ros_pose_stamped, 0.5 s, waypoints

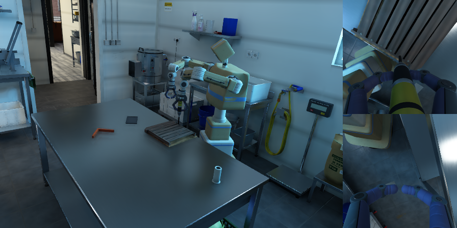R 401 -333 122, 1 0 -100, 100 9 1, 6, tips 0 -12 130, 0 11 130. L 383 96 159, 2 -1 -100, 92 -39 2, 23, tips 0 23 130, 0 -17 129. Base. Camera 769 1984 894, -15 -92 -37, -99 14 7
right_pose: {position: {x: 0.4006, y: -0.3329, z: 0.1219}, orientation: {x: 0.673, y: 0.739, z: 0.003, w: 0.001}}
right_gripper: {position: 0.0058}
right_thumb: {thumb_x: 0.0000, thumb_y: -0.0116, thumb_z: 0.1295}
right_index: {index_x: 0.0000, index_y: 0.0108, index_z: 0.1303}
left_pose: {position: {x: 0.3828, y: 0.0961, z: 0.1591}, orientation: {x: 0.833, y: 0.553, z: 0.007, w: 0.008}}
left_gripper: {position: 0.0232}
left_thumb: {thumb_x: 0.0000, thumb_y: 0.0226, thumb_z: 0.1305}
left_index: {index_x: 0.0000, index_y: -0.0172, index_z: 0.1292}
base: {forward: 0.0000, left: 0.0000, turn_left: 0.000}

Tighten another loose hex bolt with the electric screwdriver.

right_pose: {position: {x: 0.4005, y: -0.3328, z: 0.1219}, orientation: {x: 0.673, y: 0.739, z: 0.003, w: 0.001}}
right_gripper: {position: 0.0059}
right_thumb: {thumb_x: 0.0000, thumb_y: -0.0118, thumb_z: 0.1296}
right_index: {index_x: 0.0000, index_y: 0.0107, index_z: 0.1304}
left_pose: {position: {x: 0.3833, y: 0.0955, z: 0.1553}, orientation: {x: 0.833, y: 0.553, z: 0.007, w: 0.009}}
left_gripper: {position: 0.0087}
left_thumb: {thumb_x: 0.0000, thumb_y: 0.0032, thumb_z: 0.1201}
left_index: {index_x: 0.0000, index_y: 0.0116, index_z: 0.1045}
base: {forward: -0.0001, left: 0.0002, turn_left: 0.000}
